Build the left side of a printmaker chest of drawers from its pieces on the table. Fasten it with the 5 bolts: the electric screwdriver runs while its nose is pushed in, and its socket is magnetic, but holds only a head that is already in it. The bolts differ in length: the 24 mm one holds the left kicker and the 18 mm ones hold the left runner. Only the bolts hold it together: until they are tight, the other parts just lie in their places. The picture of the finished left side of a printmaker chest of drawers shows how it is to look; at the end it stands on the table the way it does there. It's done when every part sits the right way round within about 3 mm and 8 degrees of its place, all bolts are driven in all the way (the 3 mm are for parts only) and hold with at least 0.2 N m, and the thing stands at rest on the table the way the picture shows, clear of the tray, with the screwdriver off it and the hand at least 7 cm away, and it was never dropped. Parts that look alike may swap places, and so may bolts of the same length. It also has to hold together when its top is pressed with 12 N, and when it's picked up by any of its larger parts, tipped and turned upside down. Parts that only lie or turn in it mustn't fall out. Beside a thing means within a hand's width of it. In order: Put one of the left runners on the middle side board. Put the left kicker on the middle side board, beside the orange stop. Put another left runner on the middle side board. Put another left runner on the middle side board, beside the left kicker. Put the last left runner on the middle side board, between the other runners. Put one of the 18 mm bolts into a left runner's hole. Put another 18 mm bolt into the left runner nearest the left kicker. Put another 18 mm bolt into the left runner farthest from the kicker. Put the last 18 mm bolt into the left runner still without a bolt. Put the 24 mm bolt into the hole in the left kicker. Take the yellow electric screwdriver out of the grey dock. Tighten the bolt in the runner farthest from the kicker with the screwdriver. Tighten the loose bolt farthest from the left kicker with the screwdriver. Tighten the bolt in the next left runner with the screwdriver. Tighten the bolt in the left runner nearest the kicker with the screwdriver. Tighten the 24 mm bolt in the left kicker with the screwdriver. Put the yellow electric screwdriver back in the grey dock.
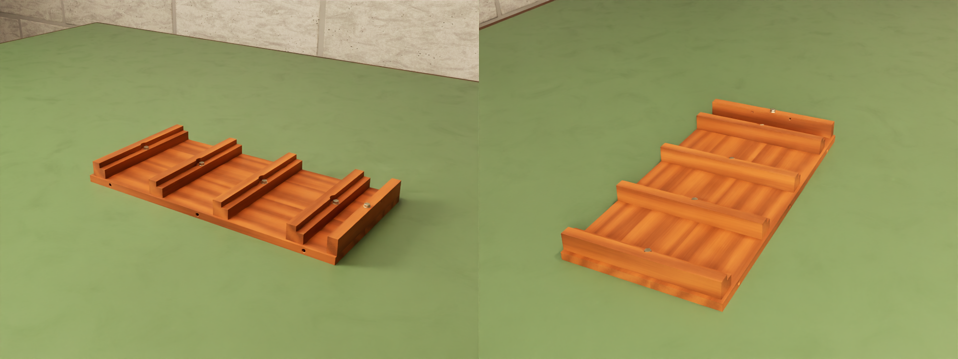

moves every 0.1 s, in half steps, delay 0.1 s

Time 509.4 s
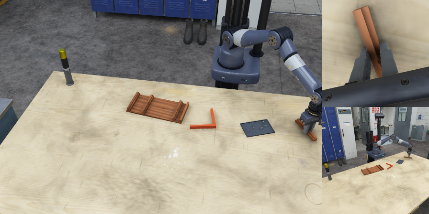C541 R673808551500600500406500467017e636714618

R440464518500536500500
R420478523500548500500
R408490526500554500500
R407494527500554500500
R407496529500556500500
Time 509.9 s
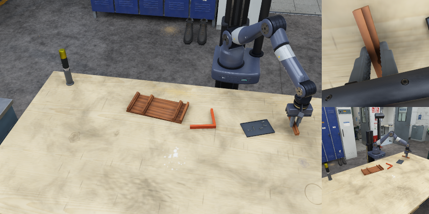C541 R654803556500600500400500507017e627701622

R407496529501556502500
R406494530501556502500
R407494527500556500500
R408494526500556500500
R409494528501556502500
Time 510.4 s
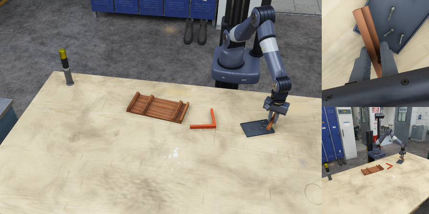C541 R631802563501600500415500552017e614691627

R409494528501556502500
R409494528498554501500
R407494527498556501500
R407494527501556502500
R407496529503556501500
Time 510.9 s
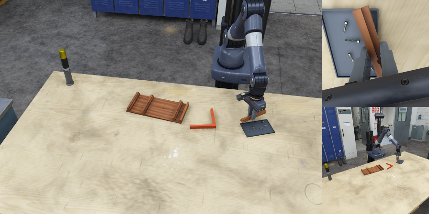C541 R604801570500600500458500591017e602685632

R409496528500556500500
R408496526498554501500
R407496527501554502500
R407496527501556502500
R409496528500556500500
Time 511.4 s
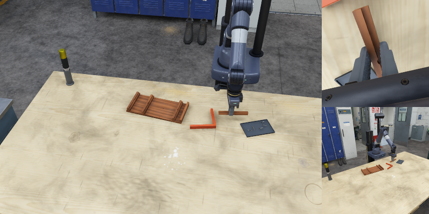C541 R579800577500600500509500600017e590682636

R409496528500556500500
R409496528500556500500
R408496526501556502500
R406496525501556502500
R407496527501556502500
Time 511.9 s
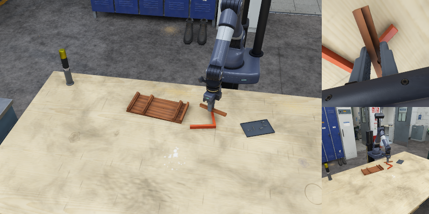C541 R554799584500600500559500581017e578681640

R408496526500554500500
R410496525498554501500
R407498527501556502500
R407498527501556502500
R409496528501556502500
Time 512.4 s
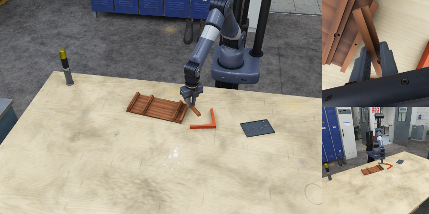C541 R529799591500600500592500540017e566683643

R410494530501556502500
R412494529500556500500
R413496526498554501500
R415500525501552502500
R430506520501544502500
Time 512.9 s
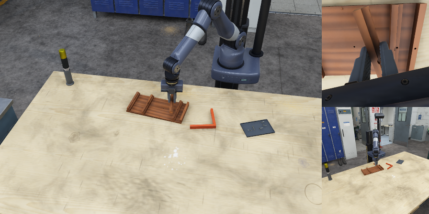C541 R504798599500600500599500489017e554688646

R450518515500532500500
R471524509498516501500
R489522505499506503500
R501514502
R503504501500500500500
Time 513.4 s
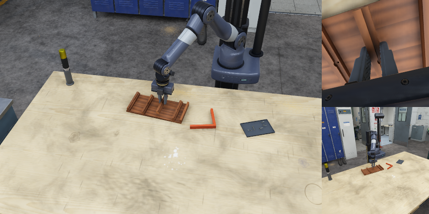C541 R494803602500600500595500469017e546694646

hold
hold
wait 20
R502506499
R504514498
R504518498
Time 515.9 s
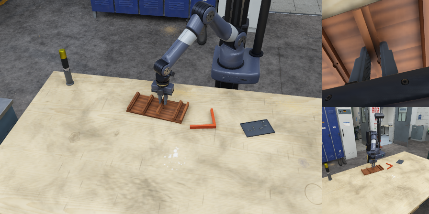C541 R494804601500600500595500469017e546694645

R502520499
R500516500
R500510500
R501506502
R501506502
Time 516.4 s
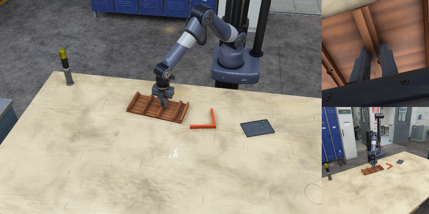C541 R495808601500600500595500469017e545697644

hold
hold
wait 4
R503504501500500500515
R503504501500500500510
hold
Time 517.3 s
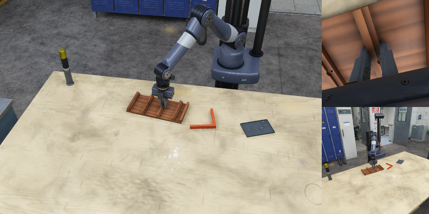C541 R495809601500600500595500469018e544697644

hold
R500498500
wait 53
R501494502
R501486502
R504470498
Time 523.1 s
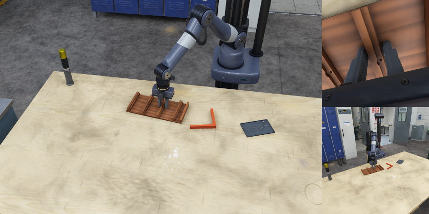C541 R495809601500600500595500469027e544697644

R507454497
R533452486498494501500
R566462475496488502540
R591474468495486503540
R601486465494484501540
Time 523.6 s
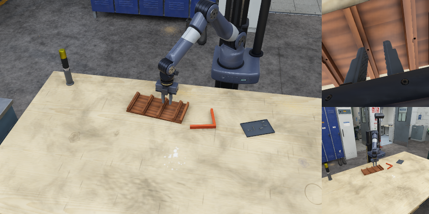C541 R502799598499600498596500473029e551690646

R603492464494484501540
R602492462494484501540
R603492464494484501540
R603492464493484499540
R604492463493484499535
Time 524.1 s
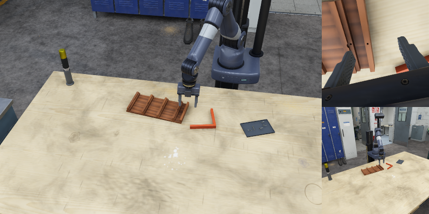C541 R530797588498600493599501487074e566682644

R603492464493484499500
R602492467493482499500
R603492466493482499500
R600492463493484499500
R602492462493484499500
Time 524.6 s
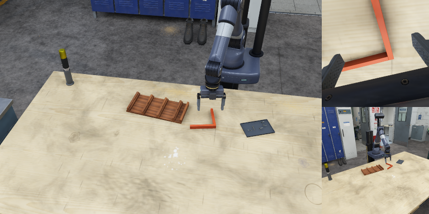C541 R558795578500599486600501503109e580679643

R603492464493484499500
R601492465495484498500
R601492465494484496500
R601494465492484497500
R599492466492484497500
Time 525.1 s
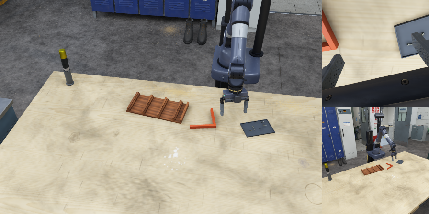C541 R583793568502598482599501517109e591678641

R593492467494484496500
R582494472495486498500
R563496479495490498500
R545496487496492497500
R528496493
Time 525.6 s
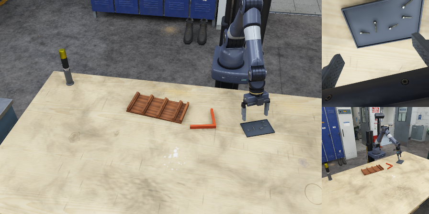C541 R609792559507597476595501531109e601680638

R514496498
R504498500500498500500
hold
hold
R498498501
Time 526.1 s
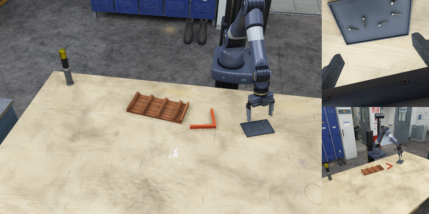C541 R613791558508597476594500534109e602681637

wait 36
R498498501500500500460
R496500502500498500460
R493504503502494499460
R487512506505486496460
R481518507508476494460
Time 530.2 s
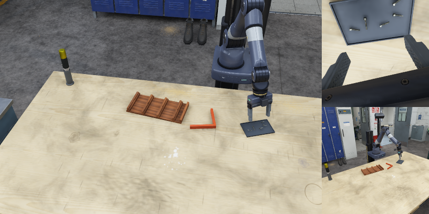C541 R613792558509597477594500535088e602681637

R475522508509466491460
R473522508507460486460
R473520508503458483460
R473518508499456480461
R476516505494456478500
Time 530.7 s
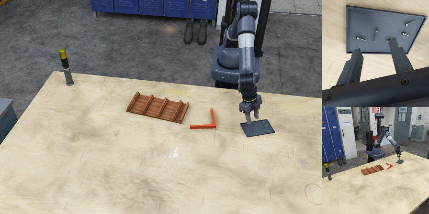C541 R606798560526596489574487566039e595686631

R479512501489456477500
R477506498483458475500
R476502496480460472500
R478502495476462474500
R479498492474466477500
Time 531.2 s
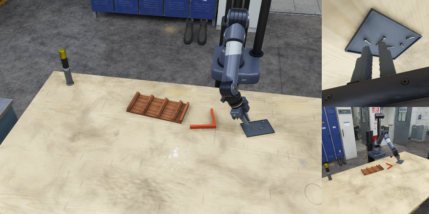C541 R600801559551585492539484591013e584692625

R481496493475474481500
R483494493477482484500
R488496494484486490500
R495498498490492494500
R497498499494496496500
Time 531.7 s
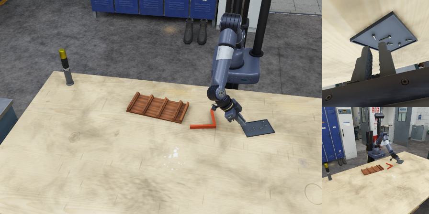C541 R595800557565575488519499598013e576697622

hold
hold
hold
R499498503
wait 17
R504502500
R509508500
R519520498
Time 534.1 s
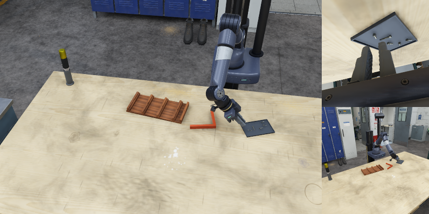C541 R595800557566574488518500598013e576698622

R528530498
R530532497
R523524498
R514516498
R511510499
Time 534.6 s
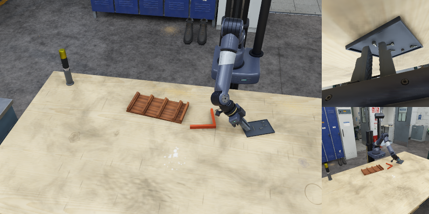C541 R602807556566574488518500598013e578701618

R507506501
R503500501500500500487
hold
hold
hold
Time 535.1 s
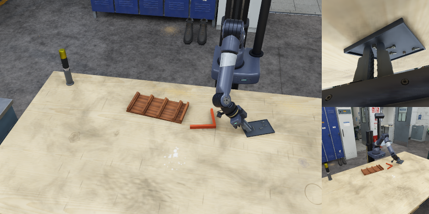C541 R603809555566574488518500598006e579702618

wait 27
R499498503
R499492503
R499482503
R487468506501500506500
R469460515502502513500
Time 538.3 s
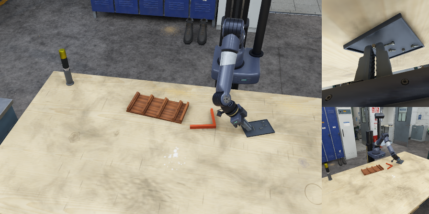C541 R603806556565575488518500598006e579701618

R440466527504502522500
R413480535507502532500
R397488540509504538500
R396492543510504540500
R394492542509504542500
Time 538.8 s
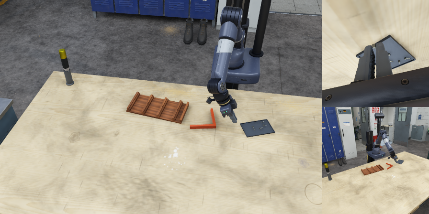C541 R582800564543590491521500598006e577691628

R394494542509504542500
R392492543509504542500
R392492543511504541500
R392494543511504541500
R392494543511504541500
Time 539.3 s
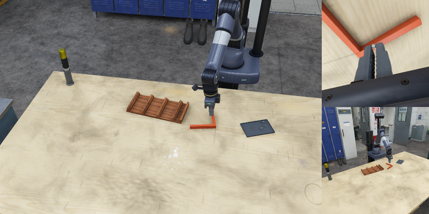C541 R556798574511599497524500597006e575686635

R390492544512504543500
R391492541512504543500
R392494543511504541500
R395494544511504541500
R393494545512504543500
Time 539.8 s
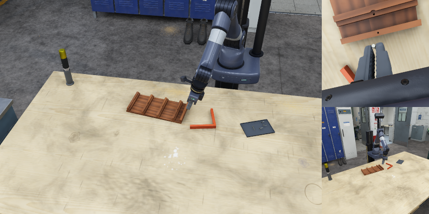C541 R524796586470595508528501596006e571685638

R395494544513504540500
R402496540512504539500
R410500534512504534500
R436514524508502525500
R465530515505500515500
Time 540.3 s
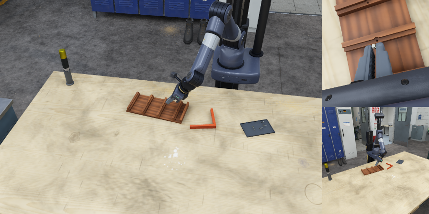C541 R500795595443580518531501595006e565689636

R487530506
R496520502
hold
R501502502
hold
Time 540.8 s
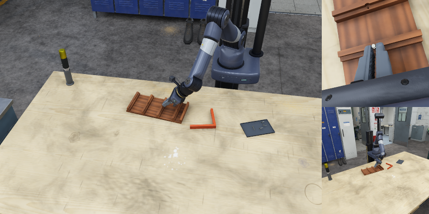C541 R496801597438575520531500595006e562694633

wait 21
R501502502504500498500
R502506504510500497500
R501508502510500497500
R501508502
R501504502
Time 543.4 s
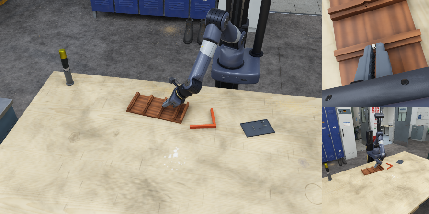C541 R496803597439575524531495595006e561695631

R501502502
R501502502
R501502502
hold
R501502502
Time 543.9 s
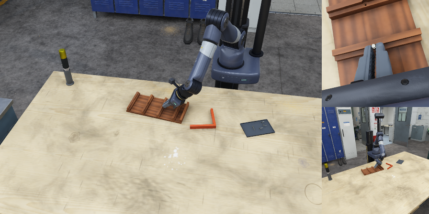C541 R496804597439575524531495595006e561696630

R501504502
R501506502
R501510502
R501512502
R501500502500500500500
hold
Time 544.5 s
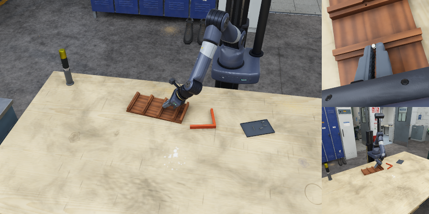C541 R496804597438574524531495595006e561696630

hold
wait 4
R499498503
R499494503
R500492500
R500494500
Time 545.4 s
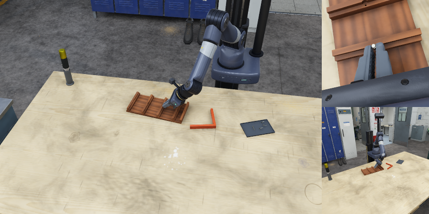C541 R496804597438575524531495595006e561696630

hold
hold
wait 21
R501500502496500500500
R501502502491500500500
R501502502491500500500
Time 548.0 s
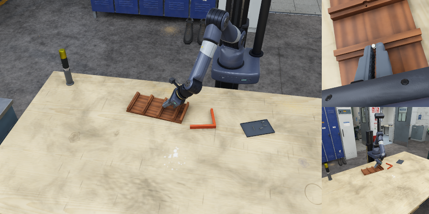C541 R496803597438575523531497595006e561696631

R501502502
R501502502
R501502502
R499502503
R499504503
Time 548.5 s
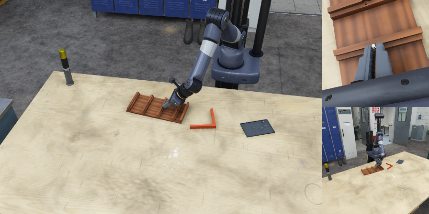C541 R496804597438576521531500595006e561695632

R499506503
R501508502
R499510503
R500500500500500500500
hold
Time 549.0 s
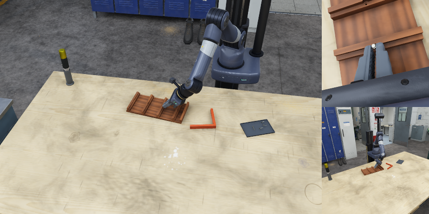C541 R496804597437575521531500595006e561695631

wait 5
R499498503
R499496503
R501492502
hold
hold
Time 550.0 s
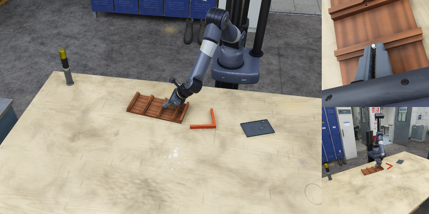C541 R496803597438575521531500595006e561695632

hold
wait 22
R500500500498500501500
R500502500496500500500
R501502502494500501500
R501502502
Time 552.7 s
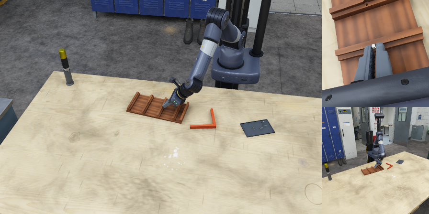C541 R496803597438576520531501595006e561694632

R501502502
hold
R501502502
hold
R501504502
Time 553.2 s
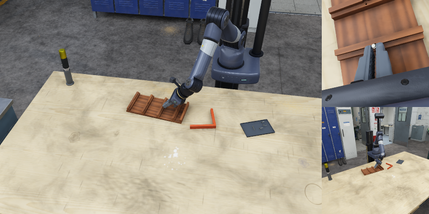C541 R496804597437575518531503595006e561694632

R501508502
R501510502
R500500500500500500500
hold
hold
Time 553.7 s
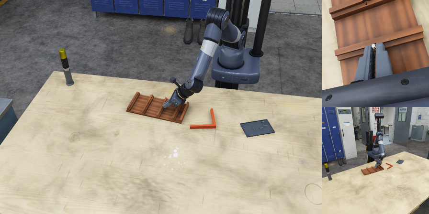C541 R496804597436575519531503595006e562695632

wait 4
R501498502
R501496502
R499492503
hold
hold
hold
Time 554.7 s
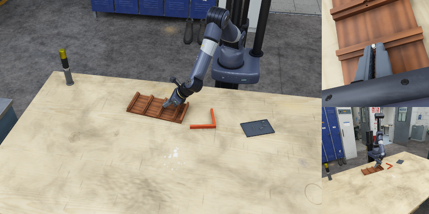C541 R496803597437575518531503595006e562694632

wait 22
R498502501
R496504502
hold
R499502503
hold
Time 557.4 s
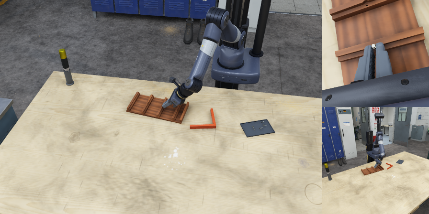C541 R495804597437575518531503595006e561694632

R501502502
hold
R501504502
R501506502
R501508502
R501512502
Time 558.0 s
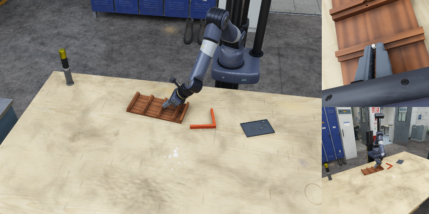C541 R495804597436575519531503595006e561695632

R500500500500500500500
hold
hold
R499498503
hold
